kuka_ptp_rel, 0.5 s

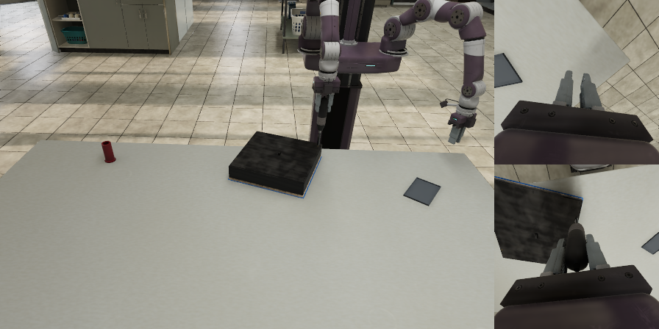R joints -3 7 61 72 0 40 0, 444 -166 262, 1 0 -100, -6 100 0, 35. L joints 30 51 25 83 0 20 -1, 421 398 122, 1 0 -100, -50 87 0, 18. Torso joints 820. Base. Camera 1755 -395 877, -82 -5 -56, -6 100 0

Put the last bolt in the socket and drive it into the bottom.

R: PTP_REL {A1 -0.08, A2 0.94, A3 0.57, A4 -0.17, A5 0.00, A6 -1.34, A7 0.08}
R: GRIP(24.9)
